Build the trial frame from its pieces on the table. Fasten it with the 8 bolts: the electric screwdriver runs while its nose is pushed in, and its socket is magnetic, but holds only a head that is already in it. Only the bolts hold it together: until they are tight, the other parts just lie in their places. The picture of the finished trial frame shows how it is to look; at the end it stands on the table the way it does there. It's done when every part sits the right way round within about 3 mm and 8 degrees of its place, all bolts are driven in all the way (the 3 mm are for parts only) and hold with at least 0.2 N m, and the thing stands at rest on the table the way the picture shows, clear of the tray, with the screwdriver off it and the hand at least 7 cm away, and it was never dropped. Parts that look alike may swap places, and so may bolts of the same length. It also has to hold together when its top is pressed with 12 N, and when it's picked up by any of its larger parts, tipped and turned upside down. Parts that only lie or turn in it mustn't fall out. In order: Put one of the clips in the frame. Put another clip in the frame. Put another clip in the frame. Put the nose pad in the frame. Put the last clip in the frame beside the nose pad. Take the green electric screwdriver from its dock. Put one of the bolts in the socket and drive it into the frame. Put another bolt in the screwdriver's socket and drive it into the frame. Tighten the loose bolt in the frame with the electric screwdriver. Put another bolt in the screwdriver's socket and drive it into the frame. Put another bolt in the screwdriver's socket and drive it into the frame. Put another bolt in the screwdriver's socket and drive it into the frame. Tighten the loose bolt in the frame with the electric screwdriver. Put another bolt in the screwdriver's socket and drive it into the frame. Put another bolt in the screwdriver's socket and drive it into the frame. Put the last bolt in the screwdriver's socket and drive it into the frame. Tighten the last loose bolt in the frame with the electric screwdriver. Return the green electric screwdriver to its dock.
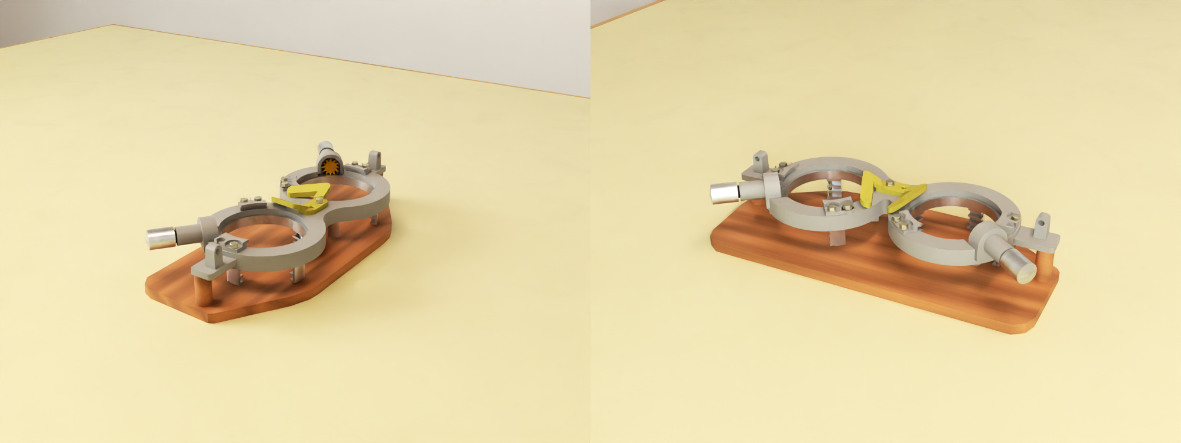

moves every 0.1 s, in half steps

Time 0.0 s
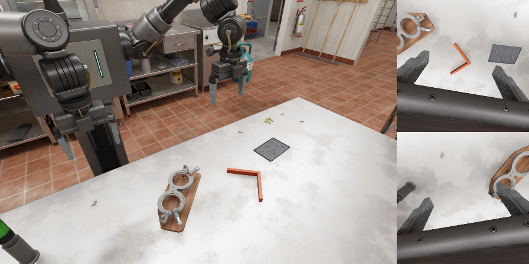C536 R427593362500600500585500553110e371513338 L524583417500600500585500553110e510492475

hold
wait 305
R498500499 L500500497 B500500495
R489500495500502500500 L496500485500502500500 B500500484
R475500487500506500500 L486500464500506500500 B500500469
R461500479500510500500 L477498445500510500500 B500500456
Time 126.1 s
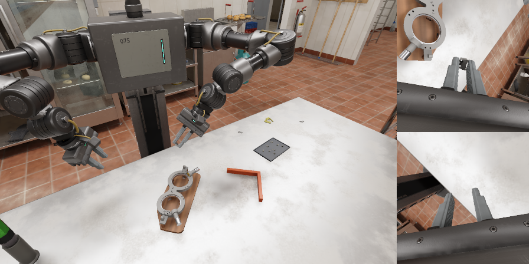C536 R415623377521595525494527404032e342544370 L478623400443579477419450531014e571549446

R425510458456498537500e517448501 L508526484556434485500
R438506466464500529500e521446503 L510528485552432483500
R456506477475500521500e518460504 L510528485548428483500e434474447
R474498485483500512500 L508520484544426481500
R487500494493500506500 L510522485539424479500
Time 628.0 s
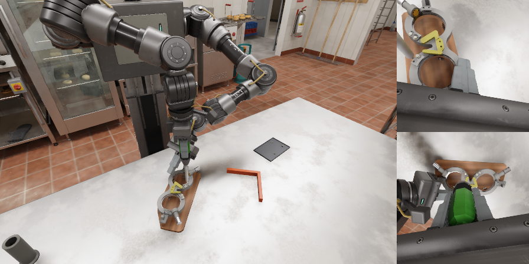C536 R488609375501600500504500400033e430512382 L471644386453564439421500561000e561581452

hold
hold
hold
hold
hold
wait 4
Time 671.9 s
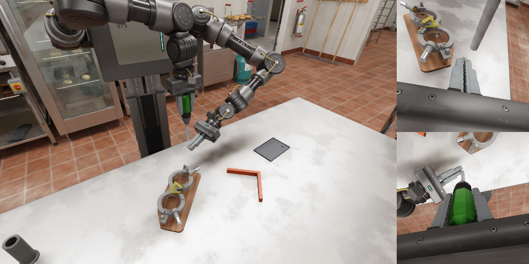C536 R487596414500600499415499447033e436506389 L488638413432541439433500574002e580581489

R504516492
R503516495
R502516496
R502510499
R500504500
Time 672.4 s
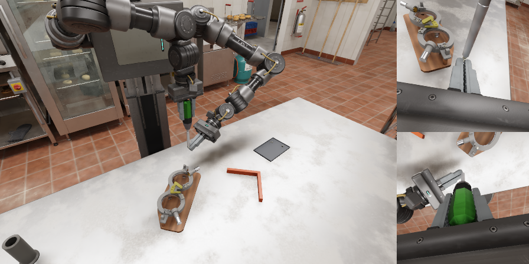C536 R488600413500600499415499447033e437509388 L488638413432541439433500574002e580581489

hold
hold
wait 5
R500500500
R498502501
R500502503500494500500
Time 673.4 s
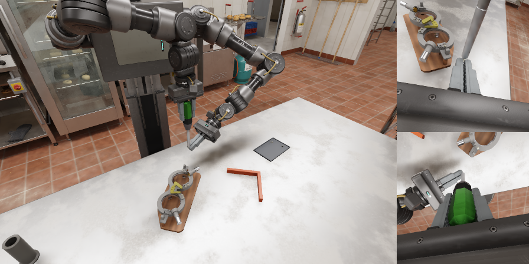C536 R488601413500600499415500447033e437510388 L488639413432541439433500574002e580581489

R500502503500480500500 L500498500
R500502500500462500500
R500500500500432500500
R498500501500408500500e499478508
R498500501500398500500
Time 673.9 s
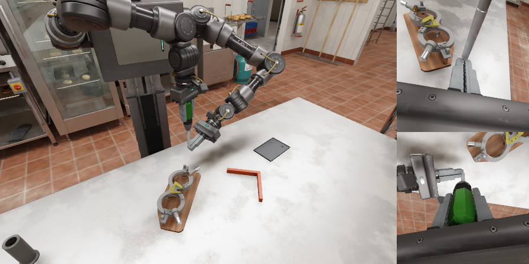C536 R488601413500600499443499418033e437507390 L488639413432541439433500574002e580581489

R498500501500400500500
R500498500502400499500
R500498500502400499500e500474510
R500496500502404499500
R500496503502414499500
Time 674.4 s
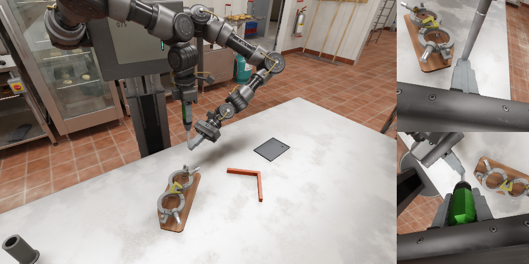C536 R488602413501600500541500409033e438501392 L488638413432541439433500574000e580580489

R500498503502430499500
R500498500499450498500
R500498500502476499500
hold
hold
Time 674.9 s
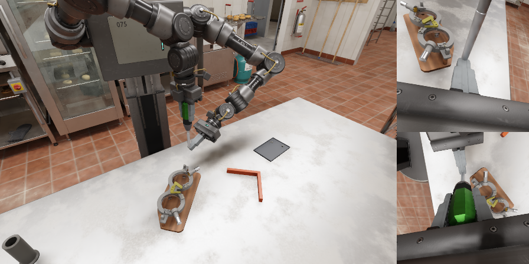C536 R488602413501600501572500431033e438499393 L488638413432541439433500574000e580580489

hold
hold
R500496500500500500500
hold
R498496501
